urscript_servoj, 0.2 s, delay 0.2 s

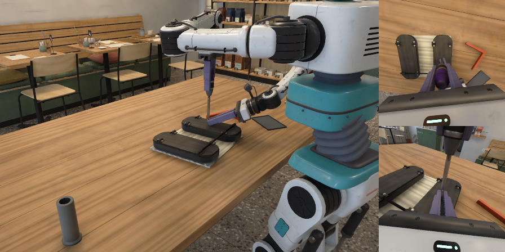R joints 65 13 -116 97 -19 -47 -78, 470 137 59, 64 64 -43, 71 -71 0, 7. L joints 86 34 -80 96 86 -98 -86, 480 147 211, 1 1 -100, 54 -84 0, 32. Torso joints 383. Base. Camera -483 880 565, 76 -51 -40, -55 -83 0
servoj([1.1361, 0.2272, -2.0305, 1.7002, -0.3354, -0.8192, -1.3651]) # right
rq_move(240) # right
servoj([1.4964, 0.5869, -1.4031, 1.6678, 1.5089, -1.7060, -1.4938]) # left
rq_move(191) # left
set_torso([0.383])
set_base([0.000, 0.000, 0.0000])

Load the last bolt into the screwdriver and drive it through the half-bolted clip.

servoj([1.1373, 0.2229, -2.0366, 1.6922, -0.3124, -0.8160, -1.3700]) # right
rq_move(238) # right
servoj([1.5289, 0.4921, -1.3915, 1.4542, 1.5029, -1.7263, -1.6123]) # left
rq_move(255) # left
set_base([0.000, 0.000, 0.0003])
